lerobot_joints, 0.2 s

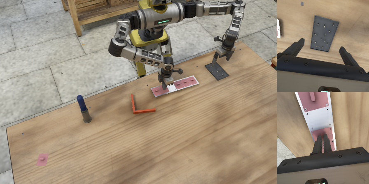R joints 105 29 -115 102 -81 71 -23, 430 -105 794, 0 0 -100, 100 3 0, 7. L joints 107 68 -105 113 -84 88 -129, 397 303 852, 0 0 -100, -12 99 0, 110. Torso joints 282. Base. Camera 1178 -546 1876, -56 20 -80, 33 94 0
{"right_j1.pos": 104.6, "right_j2.pos": 29.1, "right_j3.pos": -114.7, "right_j4.pos": 102.2, "right_j5.pos": -80.6, "right_j6.pos": 70.8, "right_j7.pos": -23.0, "right_grip.pos": 6, "left_j1.pos": 106.8, "left_j2.pos": 67.6, "left_j3.pos": -105.0, "left_j4.pos": 112.6, "left_j5.pos": -83.8, "left_j6.pos": 88.1, "left_j7.pos": -129.1, "left_grip.pos": 100, "t1.pos": 281.8, "forward.pos": 0.0, "left.pos": 0.0, "turn_left.pos": 0.0}

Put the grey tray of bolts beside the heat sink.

{"right_j1.pos": 104.2, "right_j2.pos": 29.1, "right_j3.pos": -114.9, "right_j4.pos": 102.1, "right_j5.pos": -81.0, "right_j6.pos": 70.4, "right_j7.pos": -22.9, "right_grip.pos": 0, "left_j1.pos": 106.8, "left_j2.pos": 67.6, "left_j3.pos": -105.1, "left_j4.pos": 112.6, "left_j5.pos": -83.8, "left_j6.pos": 88.1, "left_j7.pos": -129.1, "left_grip.pos": 100, "t1.pos": 281.8, "forward.pos": 0.0, "left.pos": 0.0, "turn_left.pos": 0.0}
